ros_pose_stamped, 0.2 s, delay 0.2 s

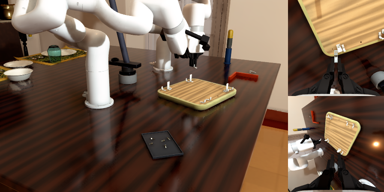R 410 -250 249, 0 70 -71, 0 -71 -70, 8. L 328 111 127, 1 -9 -100, -57 -82 7, 7. Camera 766 -1201 454, -45 82 -35, 88 48 0
right_pose: {position: {x: 0.4097, y: -0.2496, z: 0.2488}, orientation: {x: -0.924, y: 0.001, z: -0.001, w: 0.381}}
right_gripper: {position: 0.0080}
left_pose: {position: {x: 0.3285, y: 0.1109, z: 0.1269}, orientation: {x: 0.953, y: -0.300, z: 0.020, w: 0.043}}
left_gripper: {position: 0.0070}

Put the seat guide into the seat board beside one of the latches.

right_pose: {position: {x: 0.4095, y: -0.2495, z: 0.2488}, orientation: {x: -0.925, y: 0.000, z: -0.002, w: 0.381}}
right_gripper: {position: 0.0090}
left_pose: {position: {x: 0.3138, y: 0.1201, z: 0.0948}, orientation: {x: 0.989, y: -0.149, z: 0.001, w: 0.003}}
left_gripper: {position: 0.0000}
